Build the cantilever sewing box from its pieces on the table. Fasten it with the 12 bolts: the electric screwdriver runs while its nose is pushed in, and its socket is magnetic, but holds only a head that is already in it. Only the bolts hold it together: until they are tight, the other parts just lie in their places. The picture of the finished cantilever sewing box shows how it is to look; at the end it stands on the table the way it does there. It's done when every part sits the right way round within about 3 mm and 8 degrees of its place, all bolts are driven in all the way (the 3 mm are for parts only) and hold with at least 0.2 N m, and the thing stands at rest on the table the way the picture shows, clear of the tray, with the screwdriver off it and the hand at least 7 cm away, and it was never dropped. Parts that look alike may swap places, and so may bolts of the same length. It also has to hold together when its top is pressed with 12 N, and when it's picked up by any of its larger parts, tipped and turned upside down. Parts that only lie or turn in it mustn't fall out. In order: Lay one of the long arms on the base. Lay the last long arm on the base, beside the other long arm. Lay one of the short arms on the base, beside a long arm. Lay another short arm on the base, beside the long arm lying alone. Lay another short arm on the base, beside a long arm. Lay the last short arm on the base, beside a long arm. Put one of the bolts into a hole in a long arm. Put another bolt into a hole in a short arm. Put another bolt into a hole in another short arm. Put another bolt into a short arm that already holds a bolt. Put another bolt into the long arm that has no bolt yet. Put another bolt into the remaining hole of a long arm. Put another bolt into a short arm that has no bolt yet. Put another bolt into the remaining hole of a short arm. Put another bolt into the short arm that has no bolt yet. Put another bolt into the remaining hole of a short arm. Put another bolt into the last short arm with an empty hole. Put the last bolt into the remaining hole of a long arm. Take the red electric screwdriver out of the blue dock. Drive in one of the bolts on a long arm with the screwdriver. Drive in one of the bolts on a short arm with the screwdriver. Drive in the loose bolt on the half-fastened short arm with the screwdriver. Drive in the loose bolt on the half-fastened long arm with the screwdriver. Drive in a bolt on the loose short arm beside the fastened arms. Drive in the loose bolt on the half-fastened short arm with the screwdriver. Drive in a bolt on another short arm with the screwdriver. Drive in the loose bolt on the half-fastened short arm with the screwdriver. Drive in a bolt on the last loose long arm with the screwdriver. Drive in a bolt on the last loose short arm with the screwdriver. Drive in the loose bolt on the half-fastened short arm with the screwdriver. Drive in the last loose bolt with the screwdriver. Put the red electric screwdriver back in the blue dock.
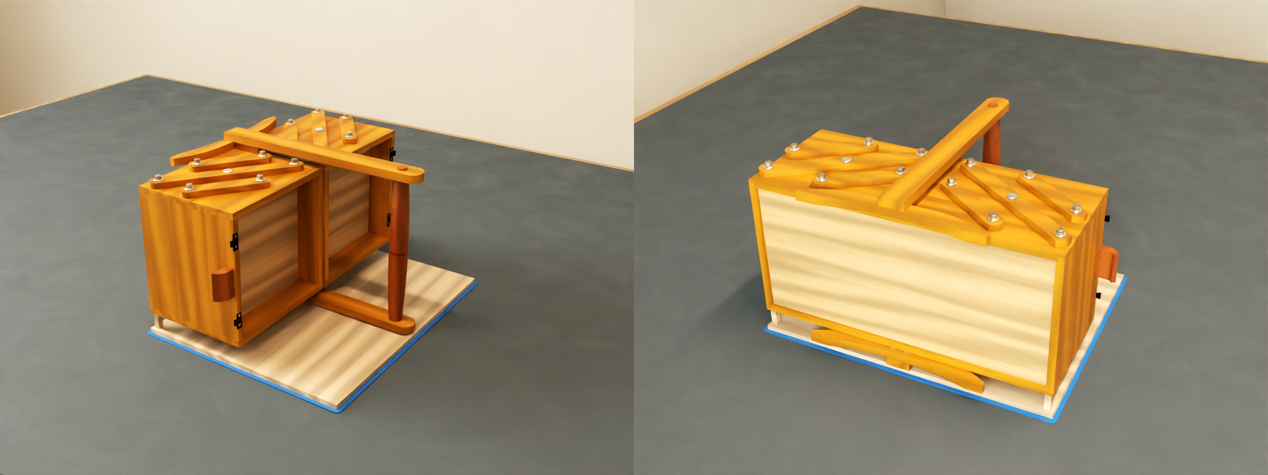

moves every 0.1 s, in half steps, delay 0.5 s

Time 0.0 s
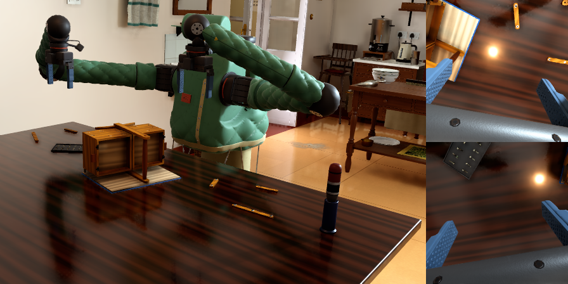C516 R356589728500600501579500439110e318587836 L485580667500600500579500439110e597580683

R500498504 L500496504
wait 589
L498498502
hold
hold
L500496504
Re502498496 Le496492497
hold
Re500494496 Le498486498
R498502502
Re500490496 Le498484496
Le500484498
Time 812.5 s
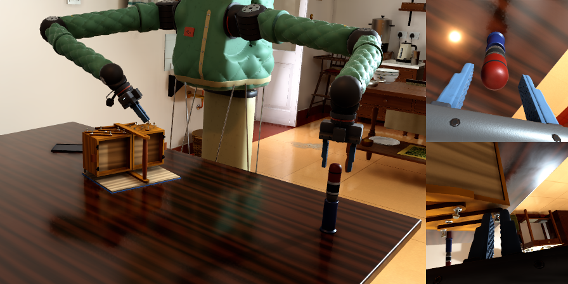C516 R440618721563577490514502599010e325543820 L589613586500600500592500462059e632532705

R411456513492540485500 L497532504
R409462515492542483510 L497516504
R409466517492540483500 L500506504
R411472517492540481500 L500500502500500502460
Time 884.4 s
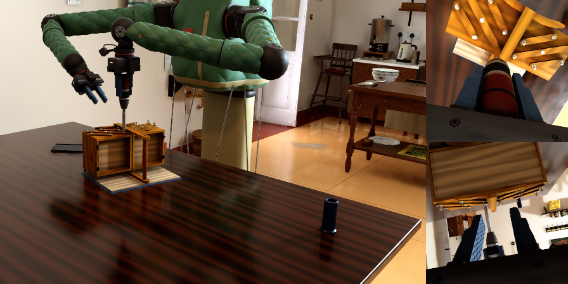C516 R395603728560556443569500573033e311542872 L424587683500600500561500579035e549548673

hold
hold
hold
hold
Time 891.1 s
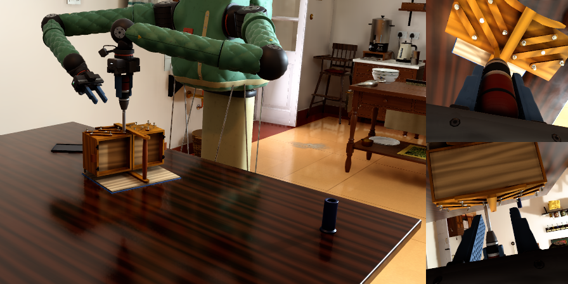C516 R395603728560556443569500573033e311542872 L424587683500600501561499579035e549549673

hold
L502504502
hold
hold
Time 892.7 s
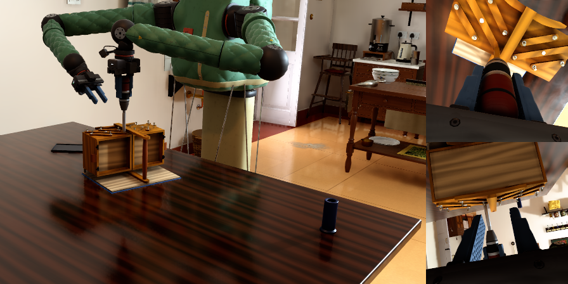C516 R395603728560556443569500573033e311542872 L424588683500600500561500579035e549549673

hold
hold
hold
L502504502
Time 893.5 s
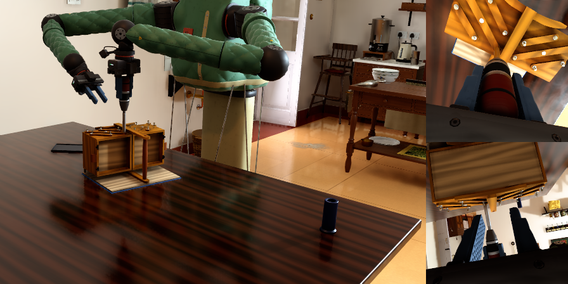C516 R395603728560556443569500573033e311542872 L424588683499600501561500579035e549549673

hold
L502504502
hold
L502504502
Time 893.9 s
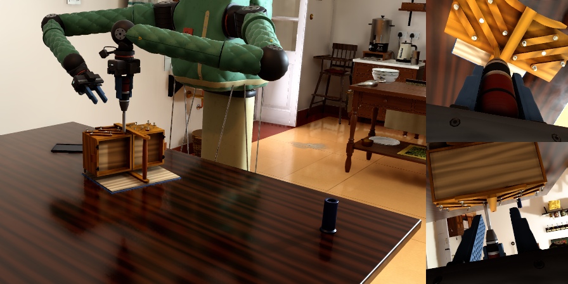C516 R395603728560556443569500573033e311542872 L424589683500600501561500579035e549549673

hold
hold
L502504502
hold
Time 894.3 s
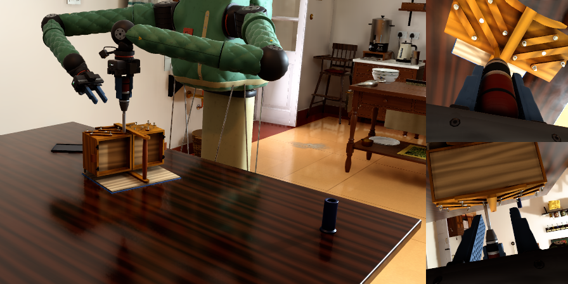C516 R395603728560556443569500573033e311542872 L424589683500600500561500579035e549549673

L502506502
hold
hold
hold
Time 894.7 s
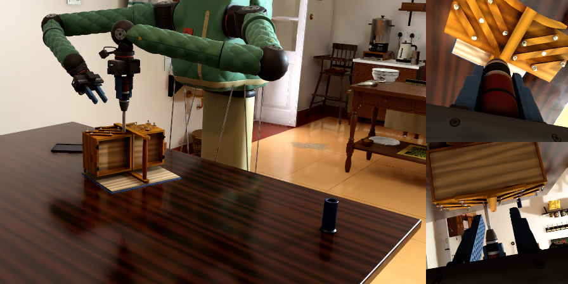C516 R395603728560556443569500573033e311542872 L424589683500600500561500579035e549549673

hold
hold
hold
hold
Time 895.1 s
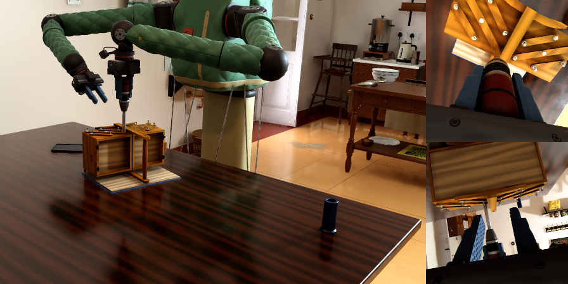C516 R395603728560556443569500573033e311542872 L424589683500600500561500579035e549550673

hold
hold
hold
hold
hold
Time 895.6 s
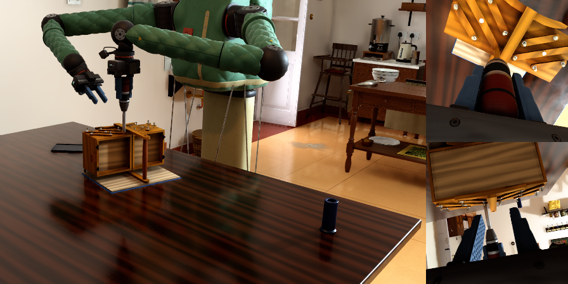C516 R395603728560556443569500573033e311542872 L424589683500600500561500579035e549550673

hold
hold
hold
hold
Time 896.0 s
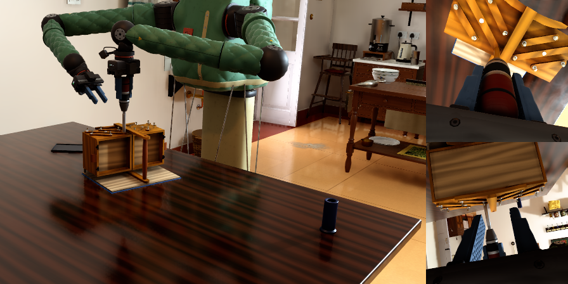C516 R395603728560556443569500573033e311542872 L424589683500600500561500579035e549550673

hold
hold
hold
hold
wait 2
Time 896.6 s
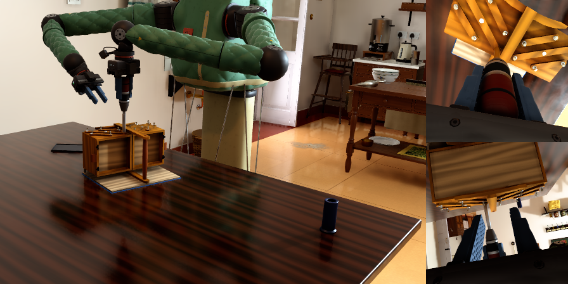C516 R395603728560556443569500573033e311542872 L424589683500600500561500579035e549550673

hold
hold
hold
hold
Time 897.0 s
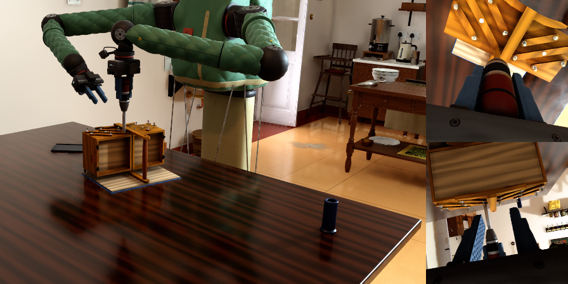C516 R395603728560556443569500573033e311542872 L424589683500600500561500579035e549550673

hold
hold
hold
hold
hold
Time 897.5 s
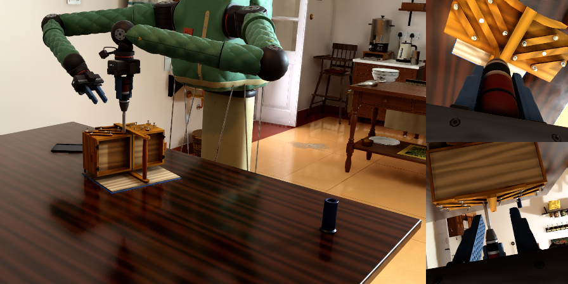C516 R395603728560556443569500573033e311542872 L424589683500600500561500579035e549550673

hold
hold
hold
hold
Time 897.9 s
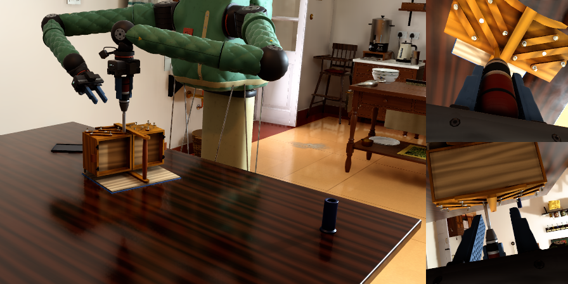C516 R395603728560556443569500573033e311542872 L424589683500600500561500579035e549550673

hold
hold
hold
hold
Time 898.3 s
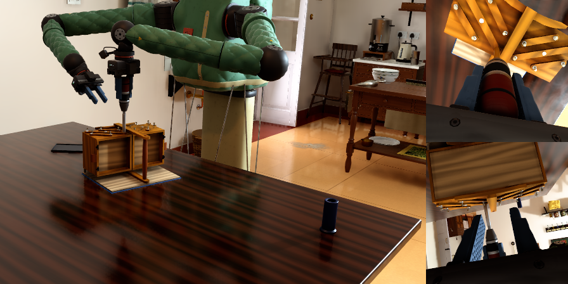C516 R395603728560556443569500573033e311542872 L424589683500600500561500579035e549550673

hold
hold
hold
hold
hold
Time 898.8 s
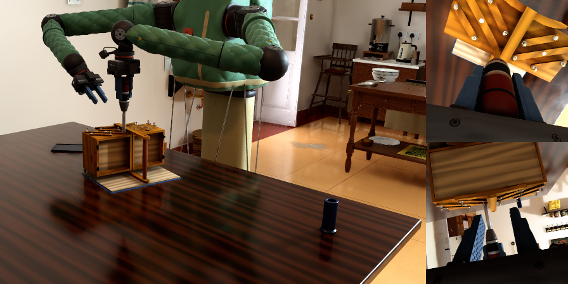C516 R395603728560556443569500573033e311542872 L424589683500600500561500579035e549550673

hold
hold
hold
hold
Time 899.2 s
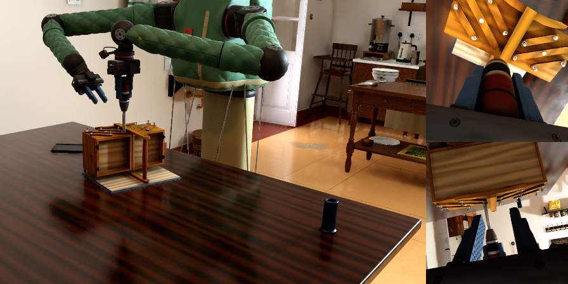C516 R395603728560556443569500573033e311542872 L424589683500600500561500579035e549550673

hold
hold
hold
hold
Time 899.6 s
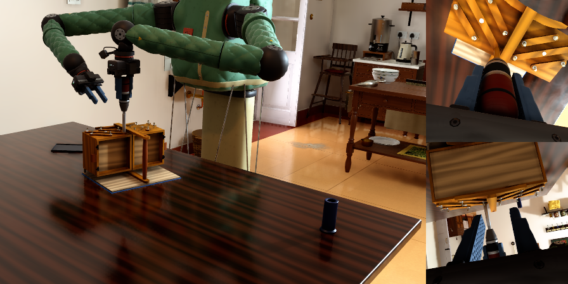C516 R395603728560556443569500573033e311542872 L424589683500600500561500579035e549550673

hold
hold
hold
hold
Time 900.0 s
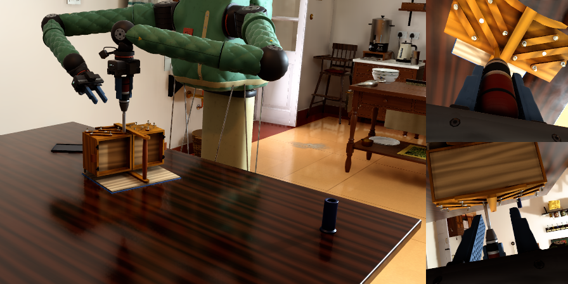C516 R395603728560556443569500573033e311542872 L424589683500600500561500579035e549550673

hold
hold
hold
hold
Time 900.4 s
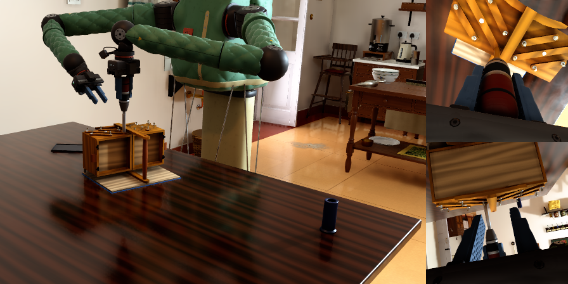C516 R395603728560556443569500573033e311542872 L424589683500600500561500579035e549550673

hold
hold
hold
hold
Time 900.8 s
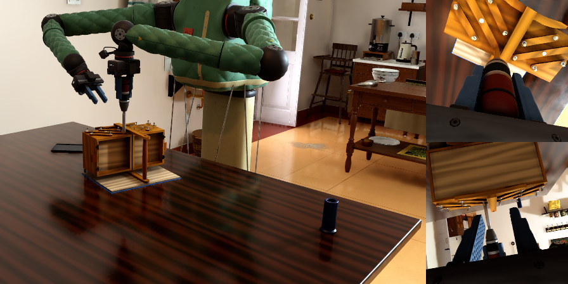C516 R395603728560556443569500573033e311542872 L424589683500600500561500579035e549550673

hold
hold
hold
hold
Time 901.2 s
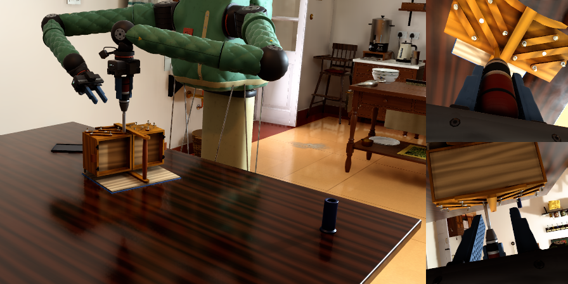C516 R395603728560556443569500573033e311542872 L424589683500600500561500579035e549550673

hold
hold
hold
hold
hold
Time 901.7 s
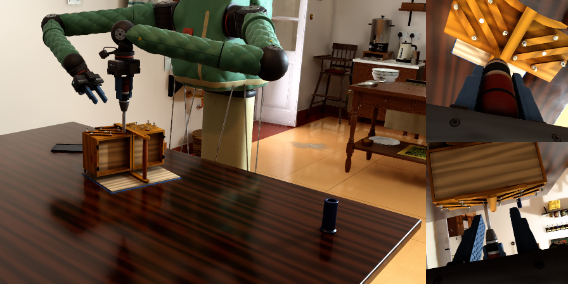C516 R395603728560556443569500573033e311542872 L424589683500600500561500579035e549550673

hold
hold
hold
hold
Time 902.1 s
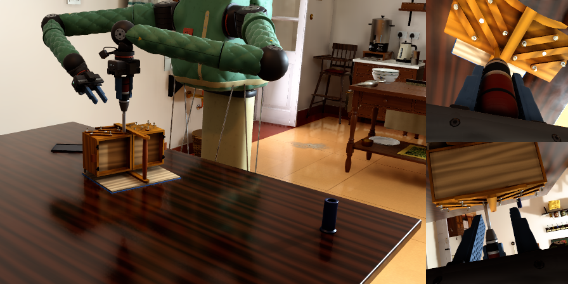C516 R395603728560556443569500573033e311542872 L424589683500600500561500579035e549550673

hold
hold
hold
hold
hold
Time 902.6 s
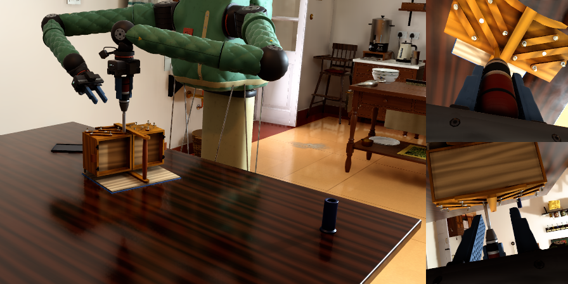C516 R395603728560556443569500573033e311542872 L424589683500600500561500579035e549550673

hold
hold
hold
hold
hold
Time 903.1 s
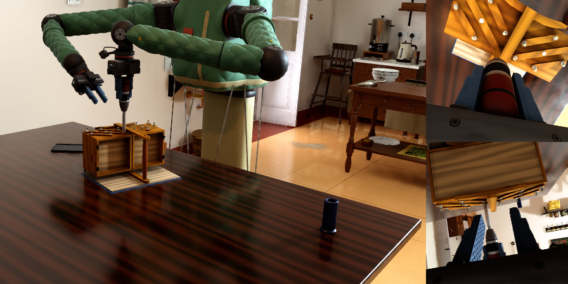C516 R395603728560556443569500573033e311542872 L424589683500600500561500579035e549550673

hold
hold
hold
hold
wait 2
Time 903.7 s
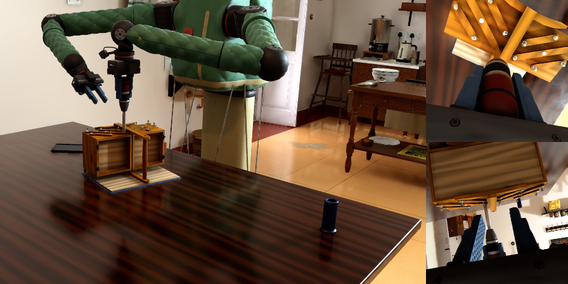C516 R395603728560556443569500573033e311542872 L424589683500600500561500579035e549550673

hold
hold
hold
hold
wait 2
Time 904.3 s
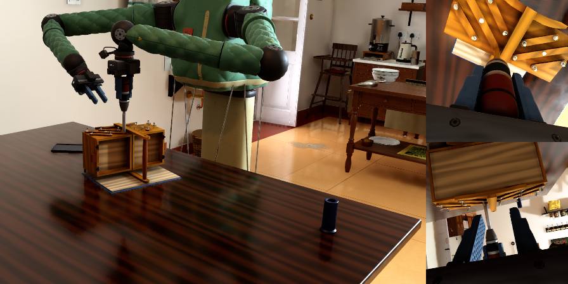C516 R395603728560556443569500573033e311542872 L424589683500600500561500579035e549550673

hold
hold
hold
hold
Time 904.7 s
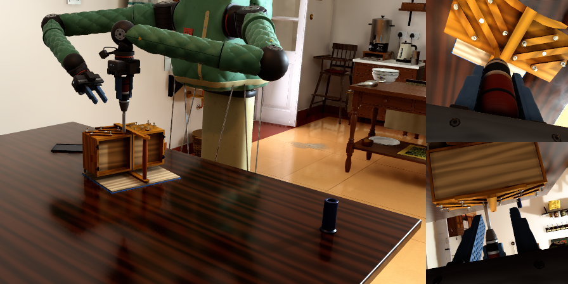C516 R395603728560556443569500573033e311542872 L424589683500600500561500579035e549550673

hold
hold
hold
hold
hold
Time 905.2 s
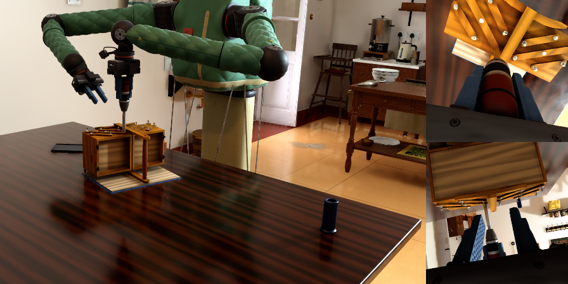C516 R395603728560556443569500573033e311542872 L424589683500600500561500579035e549550673

hold
hold
hold
hold
hold
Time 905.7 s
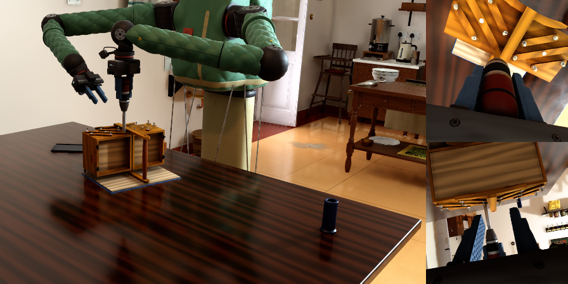C516 R395603728560556443569500573033e311542872 L424589683500600500561500579035e549550673

hold
hold
hold
hold
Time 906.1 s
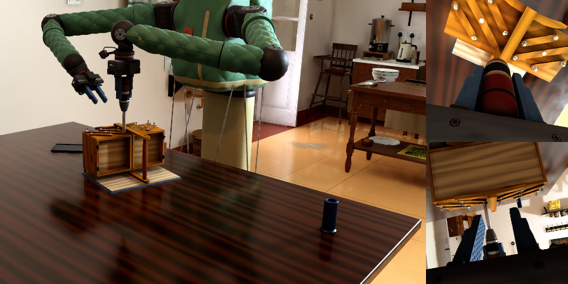C516 R395603728560556443569500573033e311542872 L424589683500600500561500579035e549550673

hold
hold
hold
hold
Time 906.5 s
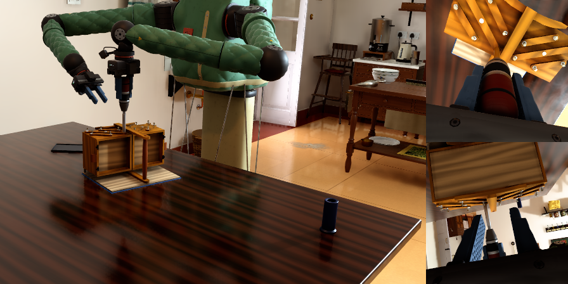C516 R395603728560556443569500573033e311542872 L424589683500600500561500579035e549550673

hold
hold
hold
hold
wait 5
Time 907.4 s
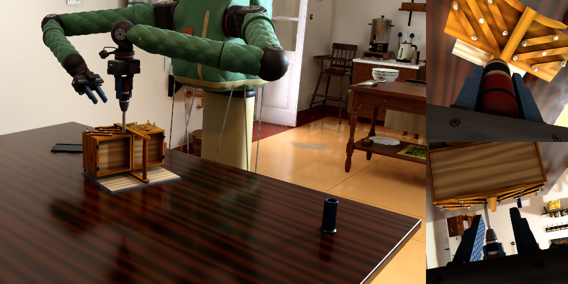C516 R395603728560556443569500573033e311542872 L424589683500600500561500579035e549550673

hold
hold
hold
hold
hold
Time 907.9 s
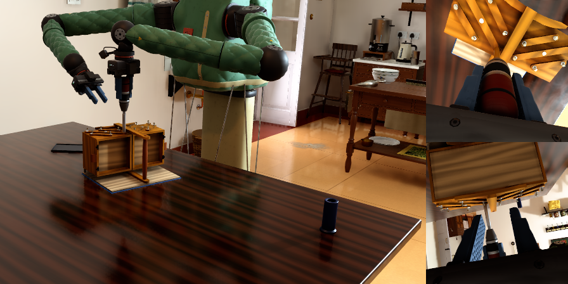C516 R395603728560556443569500573033e311542872 L424589683500600500561500579035e549550673

hold
hold
hold
hold
hold
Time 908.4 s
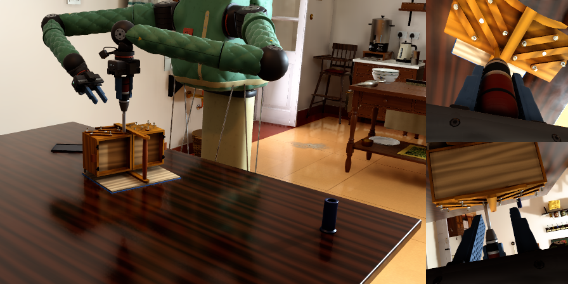C516 R395603728560556443569500573033e311542872 L424589683500600500561500579035e549550673

hold
hold
hold
hold
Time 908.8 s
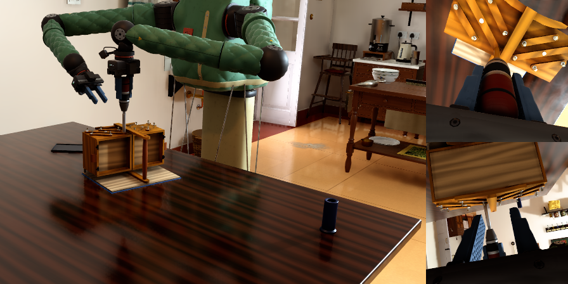C516 R395603728560556443569500573033e311542872 L424589683500600500561500579035e549550673

hold
hold
hold
hold
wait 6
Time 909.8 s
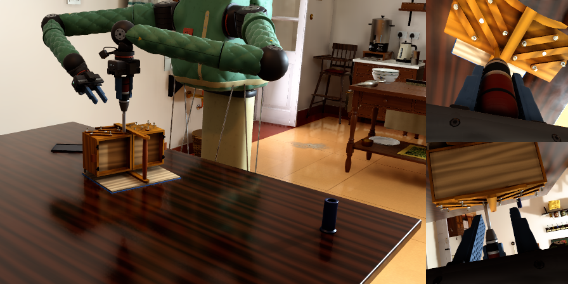C516 R395603728560556443569500573033e311542872 L424589683500600500561500579035e549550673

hold
hold
hold
hold
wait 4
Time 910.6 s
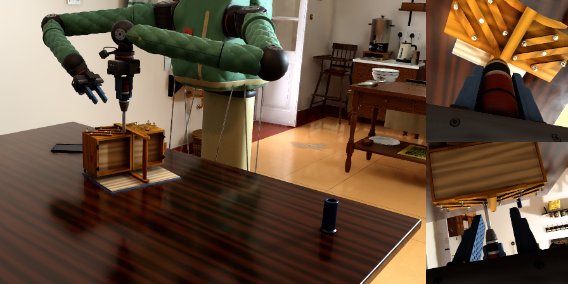C516 R395603728560556443569500573033e311542872 L424589683500600500561500579035e549550673

hold
hold
L502500502
L502482500
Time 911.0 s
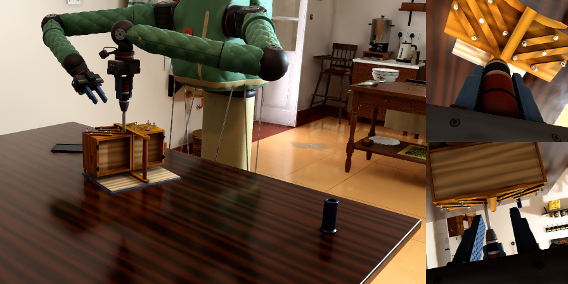C516 R395603728560556443569500573033e311542872 L424589683500600500561500579035e549550673

L495468495
L475464475
L457470461e447484496
L457482461
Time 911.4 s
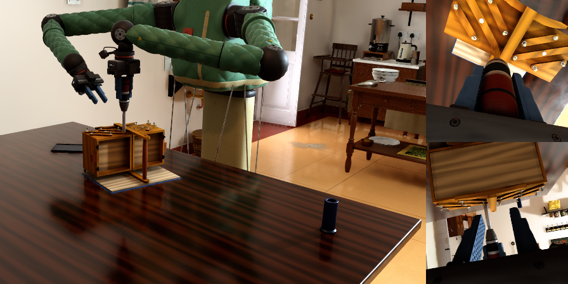C516 R395603728560556443569500573033e311542872 L424589683500600500561500579035e549550673

L471492473
L488494487
L498494496
hold
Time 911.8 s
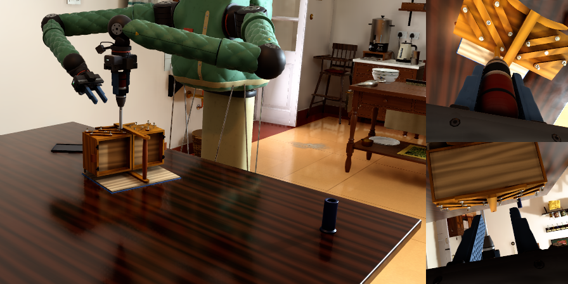C516 R395603728560556443569500573033e311542872 L420584680500600501561500579035e546548672

hold
hold
hold
hold
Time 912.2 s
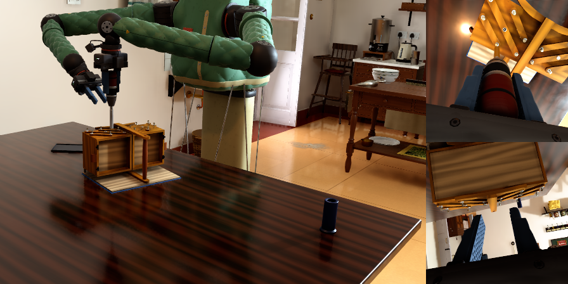C516 R395603728560556443569500573033e311542872 L415583674500600501561500579035e540546672

hold
hold
hold
hold
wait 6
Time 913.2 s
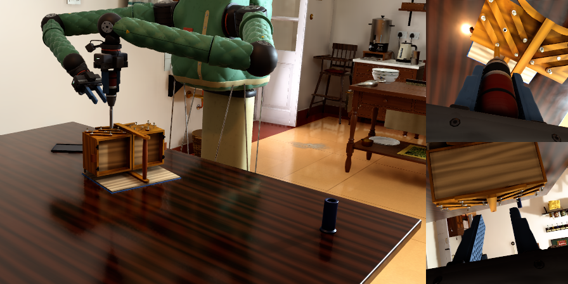C516 R395603728560556443569500573033e311542872 L415583675500600500561500579035e540546672

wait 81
L498498502
L495504505
L495506505
L496506502
L500504502
L504502502
L504500502
L504500502
hold
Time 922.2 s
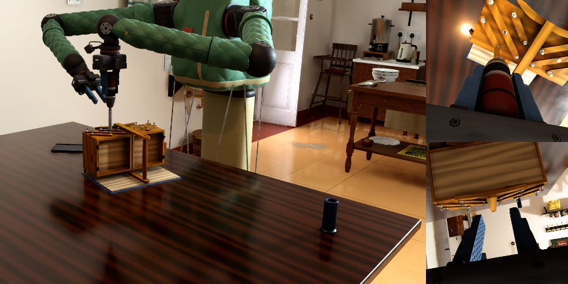C516 R395603728560556443569500573033e311542872 L414584675500600500561500579035e539547672

L504498502
L506498501
hold
L506500501
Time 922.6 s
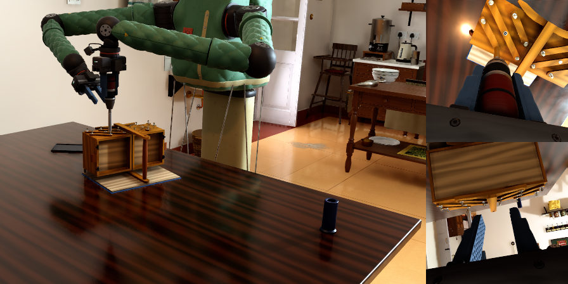C516 R395603728560556443569500573033e311542872 L413586675500600500561500579035e539547672

hold
L504502502
L502502502
L502502502
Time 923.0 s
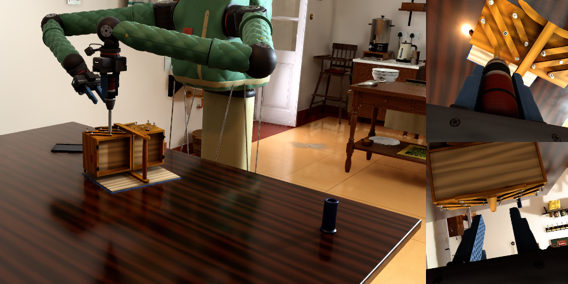C516 R395603728560556443569500573033e311542872 L414586675499600500561500579035e539548672

L502504502
hold
hold
hold
